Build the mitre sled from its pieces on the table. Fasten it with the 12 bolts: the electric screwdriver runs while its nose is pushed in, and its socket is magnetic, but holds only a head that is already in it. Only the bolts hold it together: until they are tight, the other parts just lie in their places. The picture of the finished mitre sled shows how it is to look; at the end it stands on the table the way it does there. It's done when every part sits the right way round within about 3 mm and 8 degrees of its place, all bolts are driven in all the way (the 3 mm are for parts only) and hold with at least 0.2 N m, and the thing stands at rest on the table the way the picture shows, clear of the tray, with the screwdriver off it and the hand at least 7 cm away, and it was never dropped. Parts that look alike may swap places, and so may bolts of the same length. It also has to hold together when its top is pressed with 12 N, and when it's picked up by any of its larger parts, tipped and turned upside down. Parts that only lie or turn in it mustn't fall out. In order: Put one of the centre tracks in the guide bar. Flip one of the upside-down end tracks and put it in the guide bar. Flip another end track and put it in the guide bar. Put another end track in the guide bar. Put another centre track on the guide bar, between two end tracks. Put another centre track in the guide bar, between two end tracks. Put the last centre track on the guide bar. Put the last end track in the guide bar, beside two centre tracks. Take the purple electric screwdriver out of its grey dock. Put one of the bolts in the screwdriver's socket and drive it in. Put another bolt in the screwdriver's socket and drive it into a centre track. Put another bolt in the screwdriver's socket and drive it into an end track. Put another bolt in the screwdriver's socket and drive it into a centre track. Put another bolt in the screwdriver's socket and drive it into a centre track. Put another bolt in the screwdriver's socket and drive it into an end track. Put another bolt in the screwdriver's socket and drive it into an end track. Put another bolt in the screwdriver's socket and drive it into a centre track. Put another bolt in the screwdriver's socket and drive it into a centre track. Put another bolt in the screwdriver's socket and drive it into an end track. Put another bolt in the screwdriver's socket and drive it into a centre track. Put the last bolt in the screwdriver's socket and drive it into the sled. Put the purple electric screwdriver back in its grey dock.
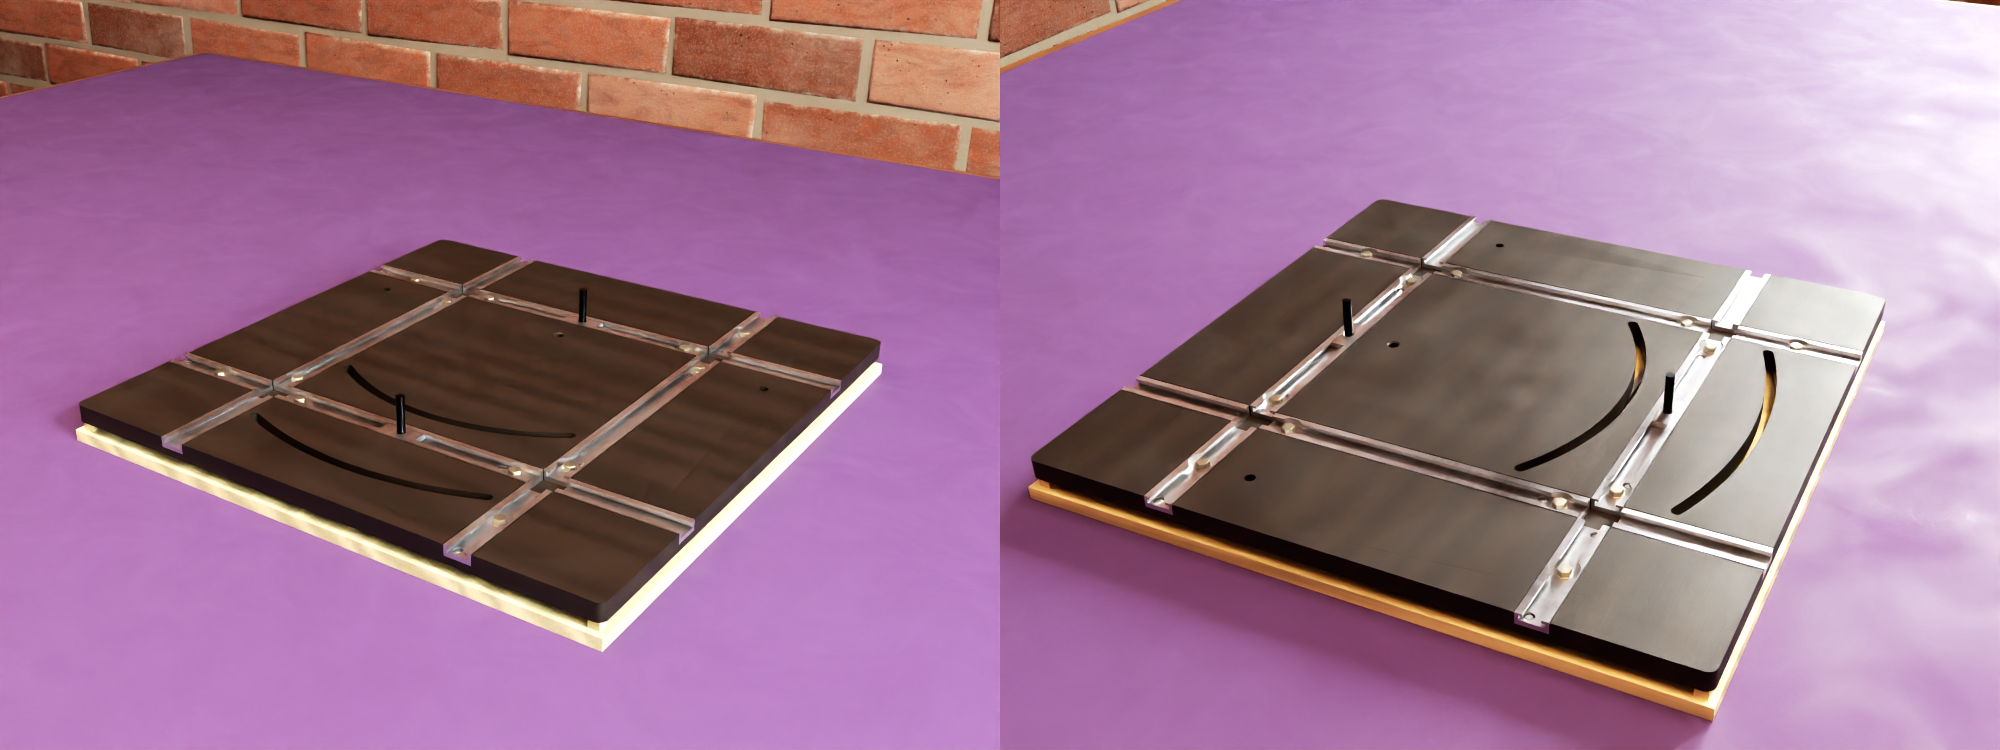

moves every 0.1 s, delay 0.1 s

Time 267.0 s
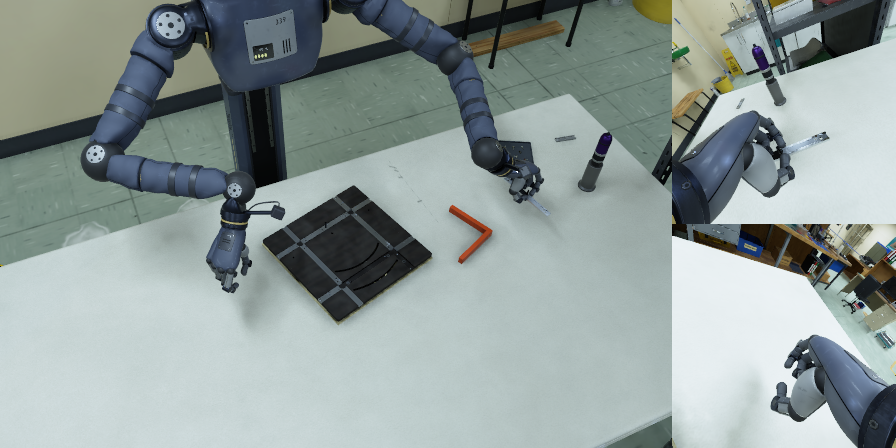C550 R444811467510599495462499408013t517527606i517567608m506543574r490540566l479539559e370759512 L618818537522595477417506444002t518466606i519441608m507455563r490457556l478458551e576764613

L461499483500518501500
L459500483499517501500e500501502
L458500483499517501500
L459500483500518501500
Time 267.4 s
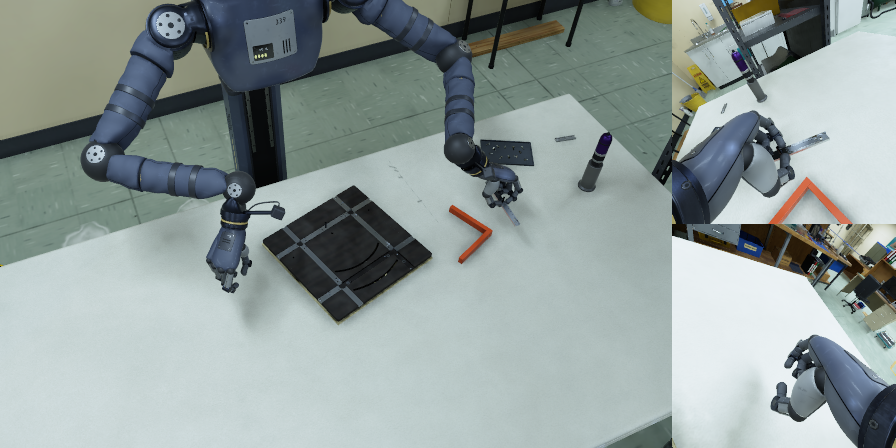C550 R444811467510599495462499408013t517527606i517567608m506543574r490540566l479539559e370759512 L600817530515595472406505467002t518466606i519441608m507455563r490457556l478458551e576765615

L458501482500518501500
L459500481500518501500
L459501481500518501500e497503492
L459500482500517501500
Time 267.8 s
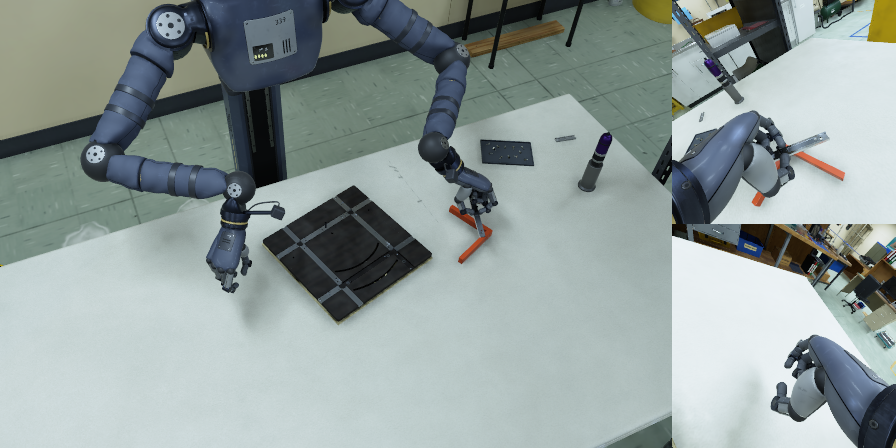C550 R444811467510599495462499408013t517527606i517567608m506543574r490540566l479539559e370759512 L582817522506595470400504494002t518466606i519441608m507455563r490457556l478458551e574767612

L460500484500517501500
L461500484500518501500
L460500483500518501500e496502490
L461500482500517501500
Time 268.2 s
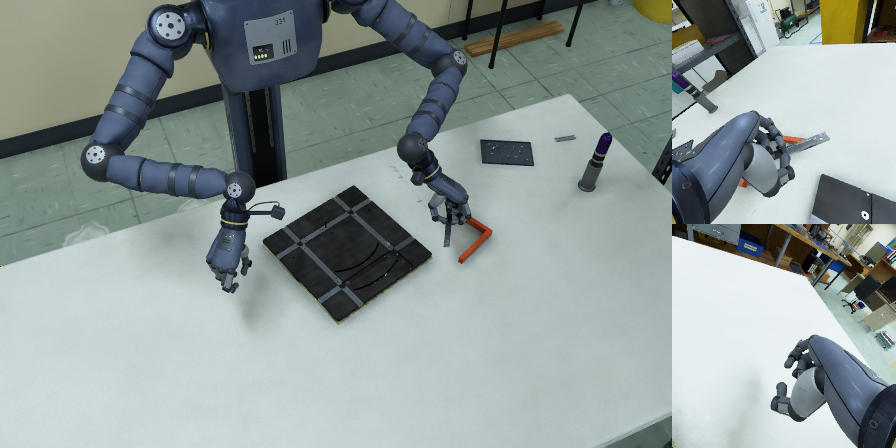C550 R444811467510599495462499408013t517527606i517567608m506543574r490540566l479539559e370759512 L564818514497595470402503520002t518466606i519441608m507455563r490457556l478458551e572769608

L460500482500518501500t501495498
L460500483500518501500
L460499485500517501500e494501486
L460499485500517501500t501493497i501506497
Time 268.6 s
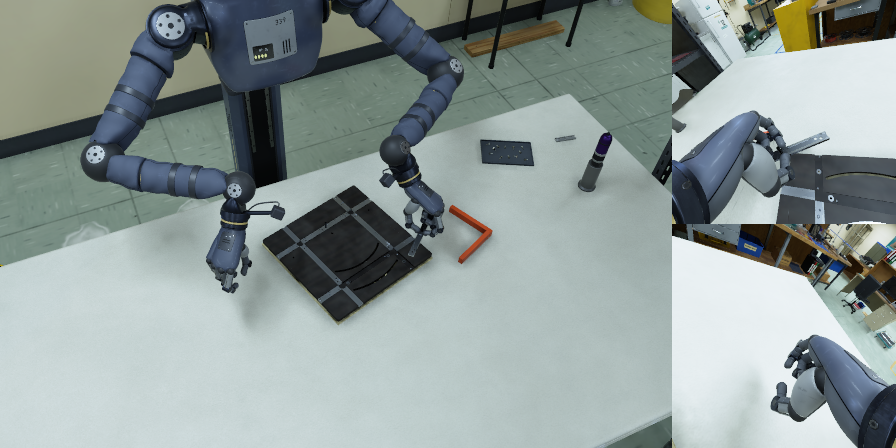C550 R444811467510599495462499408013t517527606i517567608m506543574r490540566l479539559e370759512 L547818506488595472411502545002t518466606i519441607m507455563r490457556l478458551e569770602

L461500484500518501500
L461504484500517501500
L463509484500516501500
L468519485500514501500e488505485
